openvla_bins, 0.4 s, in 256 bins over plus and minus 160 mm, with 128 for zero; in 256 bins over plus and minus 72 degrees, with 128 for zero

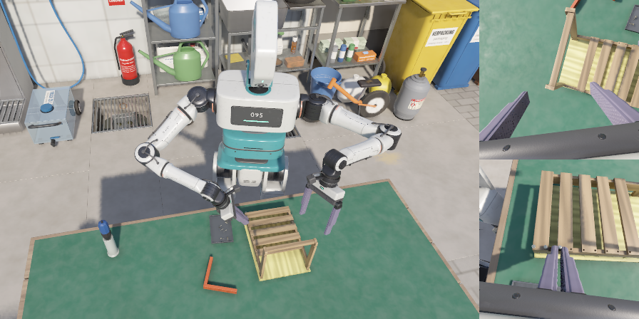R 24 266 1612, 53 54 65, 13 71 -70, 6. L 277 226 1366, -17 87 47, -59 -47 66, 116. Base. Camera 1395, 4 -70 -71

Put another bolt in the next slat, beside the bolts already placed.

128 129 130 128 128 128 0 128 128 128 128 128 128 231 128 128 128
